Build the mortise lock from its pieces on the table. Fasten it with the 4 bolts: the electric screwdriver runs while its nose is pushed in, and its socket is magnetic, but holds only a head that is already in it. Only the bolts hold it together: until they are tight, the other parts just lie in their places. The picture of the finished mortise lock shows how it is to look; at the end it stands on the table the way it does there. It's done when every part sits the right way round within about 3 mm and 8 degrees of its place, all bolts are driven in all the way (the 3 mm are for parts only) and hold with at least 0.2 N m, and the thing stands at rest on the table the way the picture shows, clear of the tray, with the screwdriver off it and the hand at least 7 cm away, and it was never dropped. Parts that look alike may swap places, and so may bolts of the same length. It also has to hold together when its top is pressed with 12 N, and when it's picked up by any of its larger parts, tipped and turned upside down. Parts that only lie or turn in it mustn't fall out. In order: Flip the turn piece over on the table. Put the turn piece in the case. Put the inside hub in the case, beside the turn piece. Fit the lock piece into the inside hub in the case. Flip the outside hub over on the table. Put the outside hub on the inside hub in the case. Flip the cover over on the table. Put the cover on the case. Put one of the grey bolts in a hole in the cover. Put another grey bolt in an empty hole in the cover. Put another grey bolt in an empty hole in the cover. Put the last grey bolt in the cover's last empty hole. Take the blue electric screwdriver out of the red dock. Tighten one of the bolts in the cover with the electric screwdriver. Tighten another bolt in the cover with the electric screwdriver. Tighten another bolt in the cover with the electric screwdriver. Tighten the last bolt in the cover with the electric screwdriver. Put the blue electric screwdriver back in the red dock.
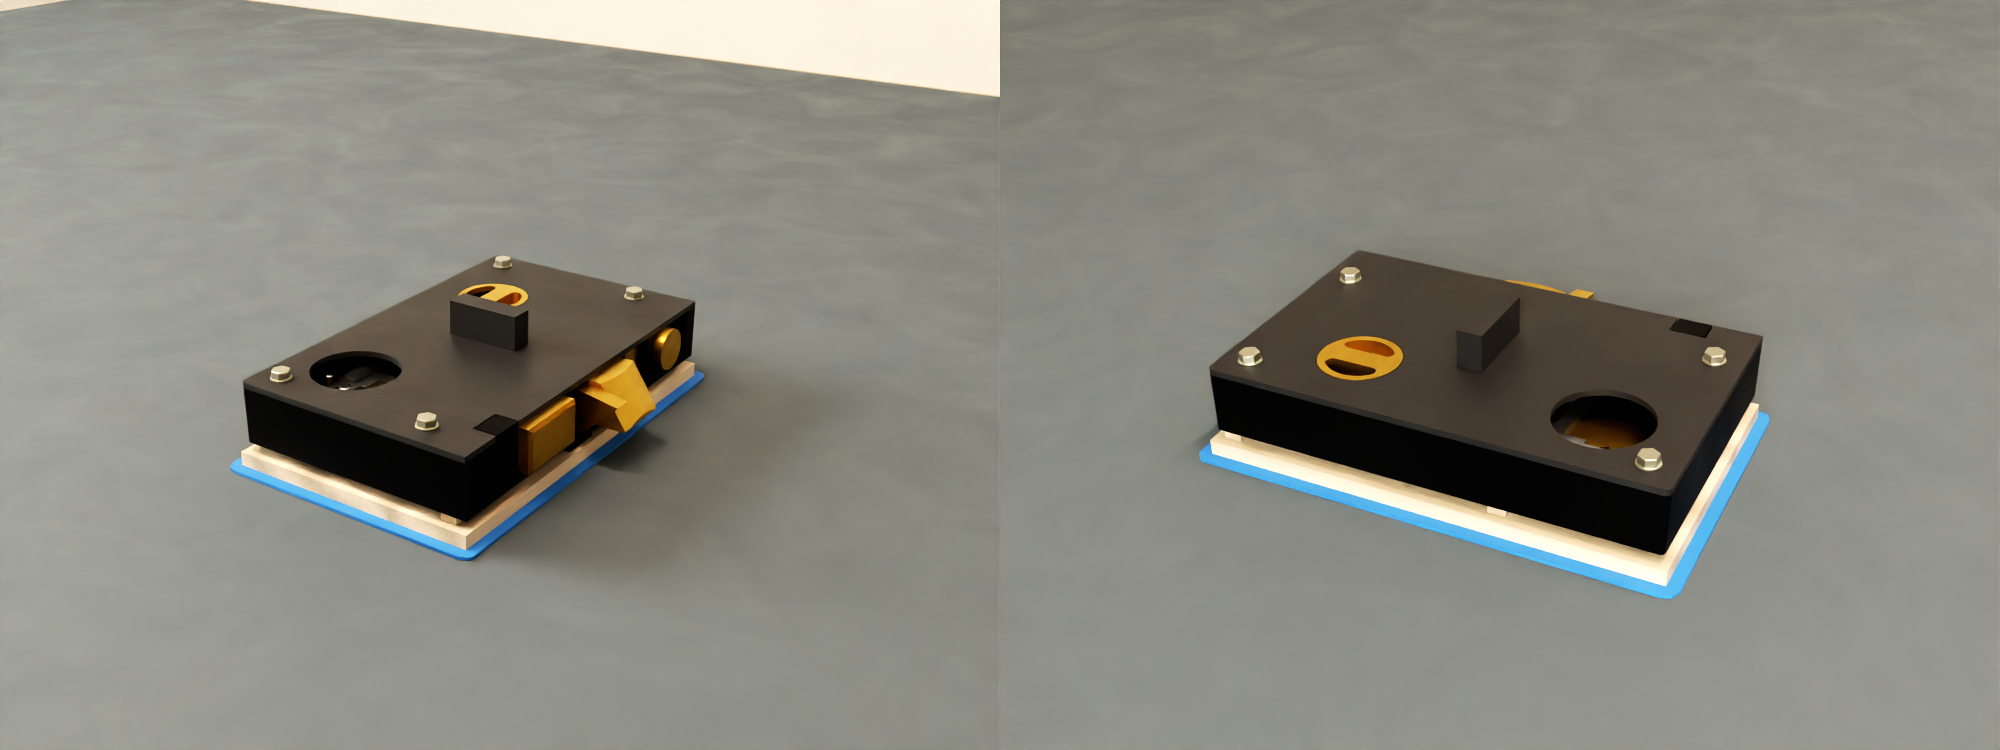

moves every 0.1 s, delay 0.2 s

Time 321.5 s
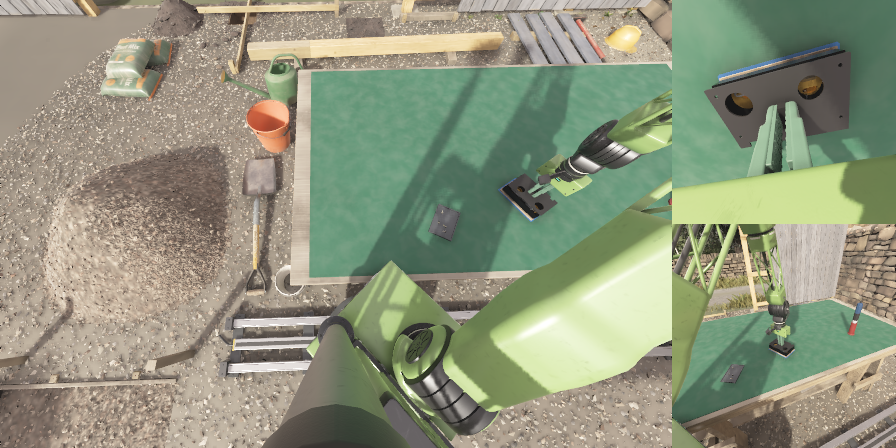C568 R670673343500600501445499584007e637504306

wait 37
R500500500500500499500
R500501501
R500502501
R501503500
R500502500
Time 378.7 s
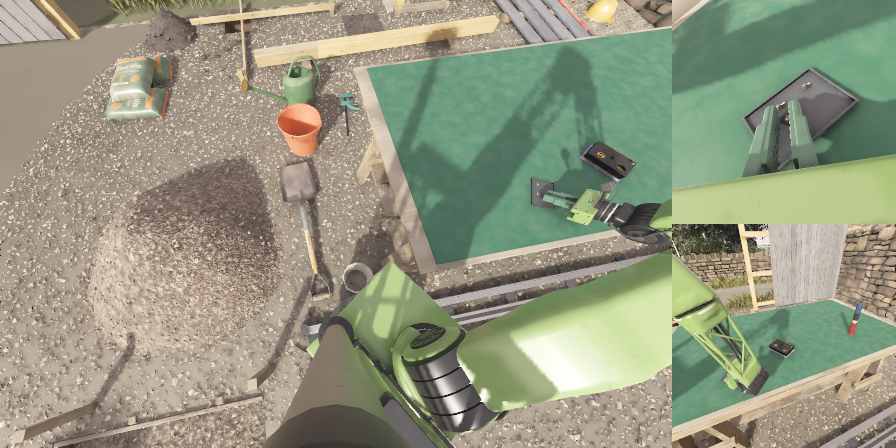C568 R685680346442549565574498567013e687538287

R500500500
hold
hold
hold
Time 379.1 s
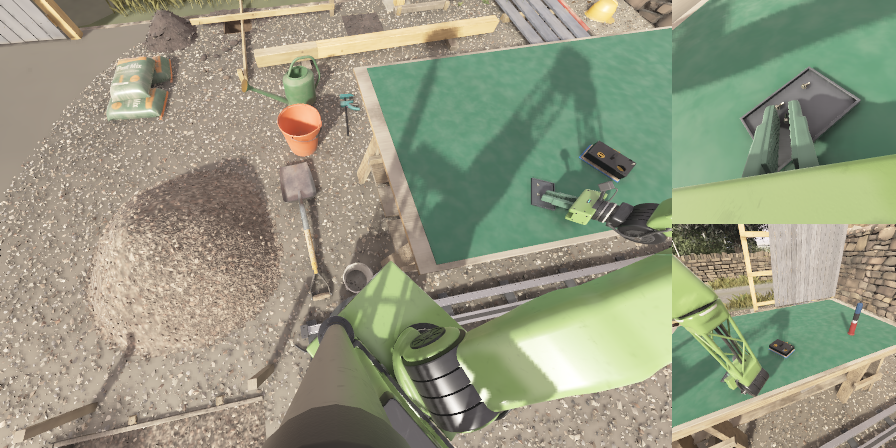C568 R685680346442549565574498567013e687538287

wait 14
R501501500
R501501500500500500495
hold
hold
hold
R500500500500500500495
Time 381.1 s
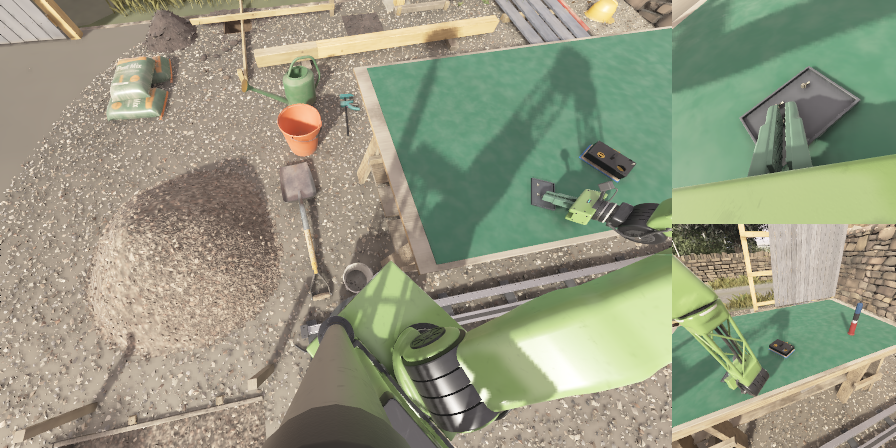C568 R685680346442549565574499567007e687538287

hold
hold
hold
hold
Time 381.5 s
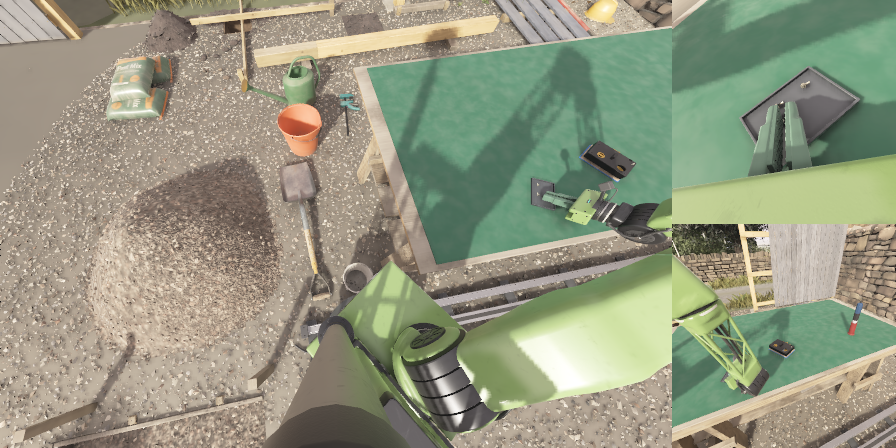C568 R685680346442549565574499567006e687538287

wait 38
R501495501501498498500
R504486503502496496500
R511482509503490489500
R519484516506483481500
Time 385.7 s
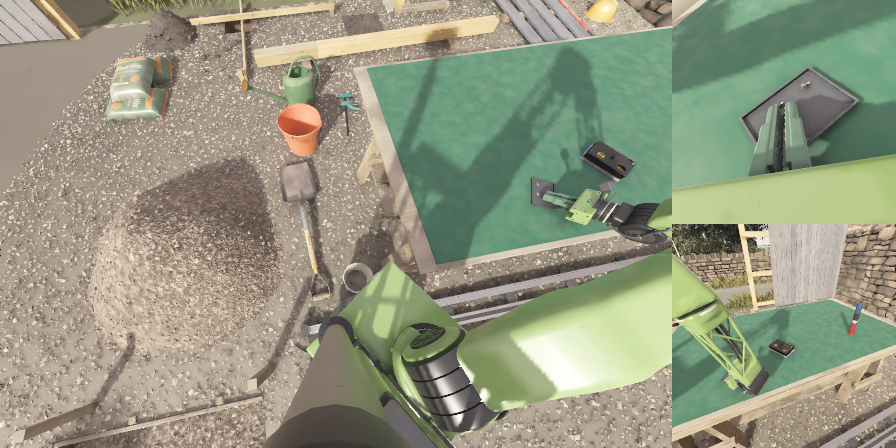C568 R686679346441549564572496569006e686536287

R525487521508479477500
R529488522508479476500
R531491523507478476500
R533493523506478476500
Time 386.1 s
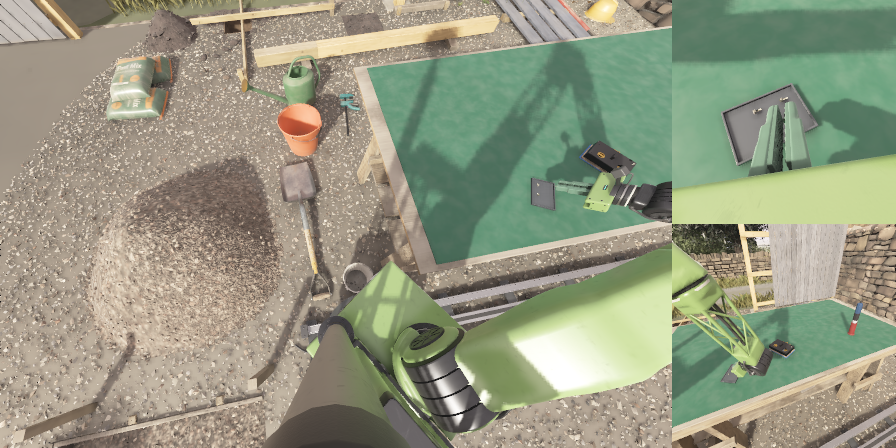C568 R695671354441560554547471583006e680531291

R535495524506477476500
R536495524506477476500
R537497526505477477500
R538499527505476477500
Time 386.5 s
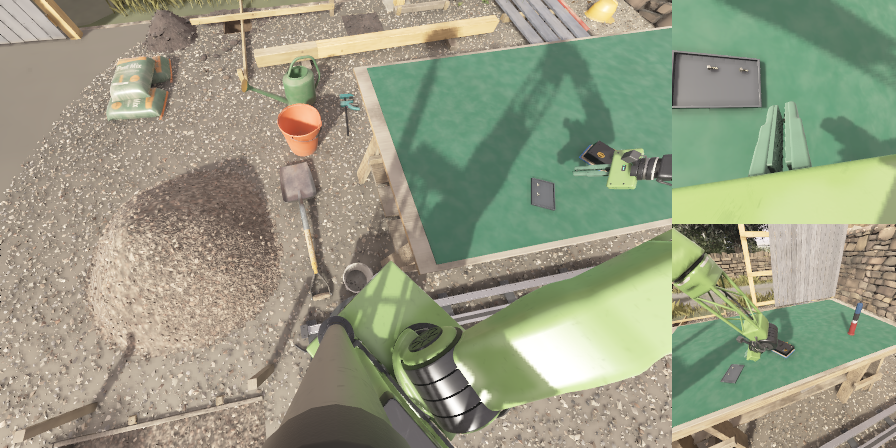C568 R710667365449576541502453588006e676532297

R539501528504476477500
R538502529503476477500
R539503530502475477500
R541505529501475477500
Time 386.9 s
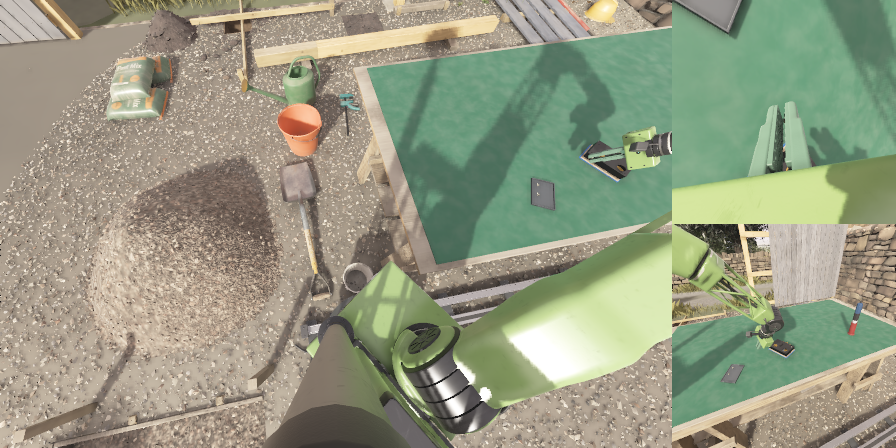C568 R728665380467590530449456574006e675537306

R541506528500475478500
R540509527499474479500
R532513522499478482500
R522515515499484487500
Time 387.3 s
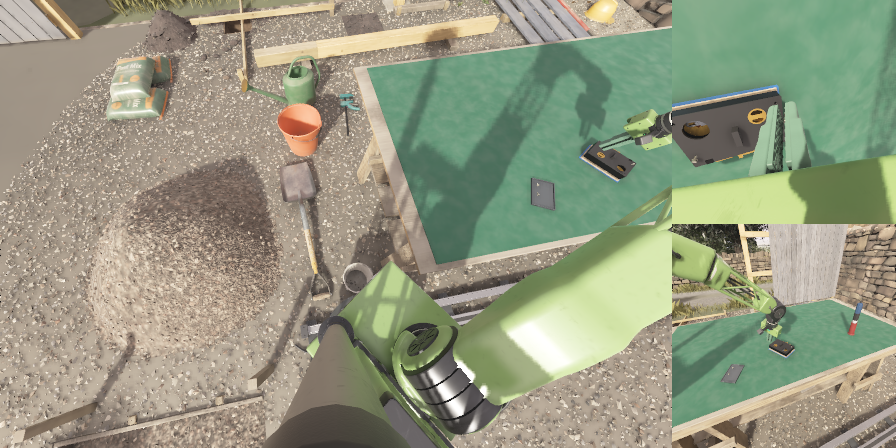C568 R742667391485596522417476550006e675547315

R512511507499491492500
R504507503499497497500
R500501500
hold
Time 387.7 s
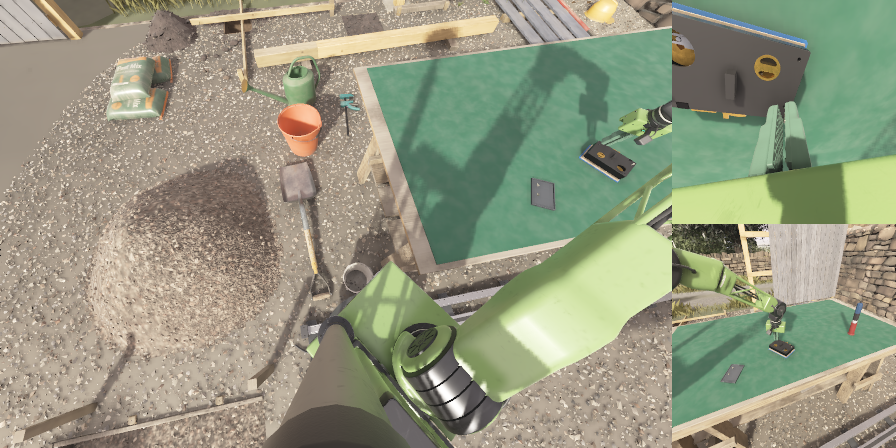C568 R750672397497598518405491531006e676553319

hold
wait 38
R499500500
R498501500
R498503500
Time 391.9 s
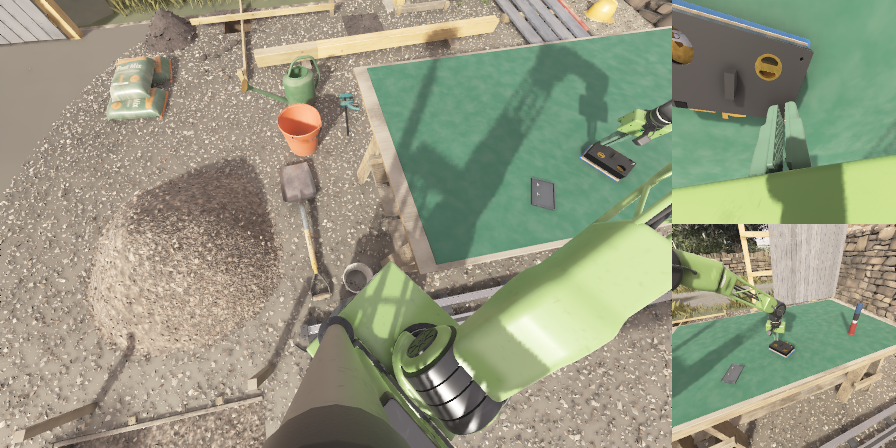C568 R750672397497598518405491531006e676553319

R499504500
R500504499
R500503499
R500503500
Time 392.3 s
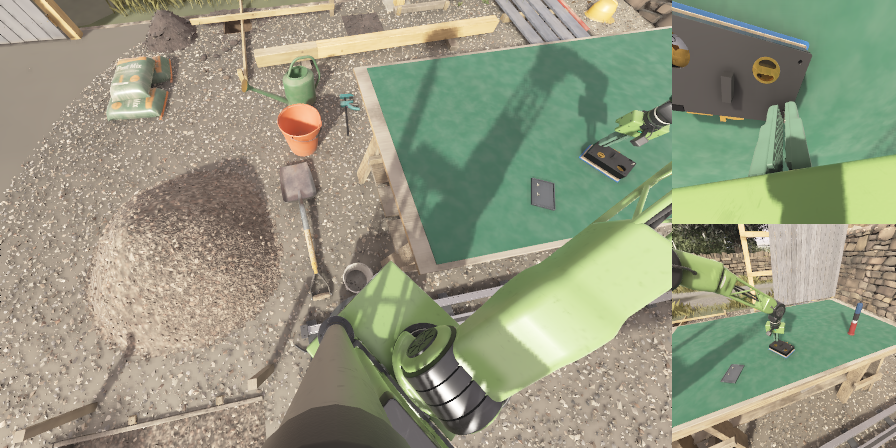C568 R749673397497598518405491531006e676553319

R500503500
R500503500
R500503500
R500504500
